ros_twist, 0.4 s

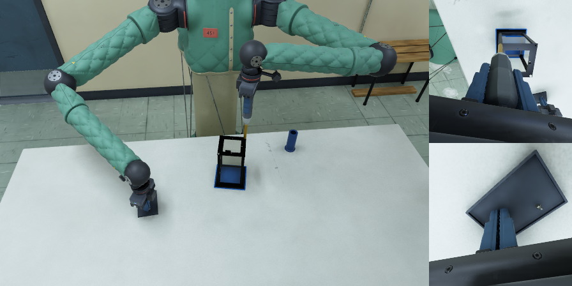R 791 -349 15, 0 0 -100, -92 39 0, 2. L 623 53 349, 1 -1 -100, 91 -40 1, 32. Base. Camera 1534 -140 1114, -69 5 -72, 8 100 -1

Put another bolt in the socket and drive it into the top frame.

right_twist: {linear: {x: 0.001, y: 0.003, z: 0.055}, angular: {x: 0.00, y: 0.00, z: 0.00}}
right_gripper: {position: 0.005}
left_twist: {linear: {x: 0.000, y: 0.000, z: 0.000}, angular: {x: 0.00, y: 0.00, z: 0.00}}
left_gripper: {position: 0.018}
cmd_vel: {linear: {x: 0.000, y: 0.000}, angular: {z: 0.000}}
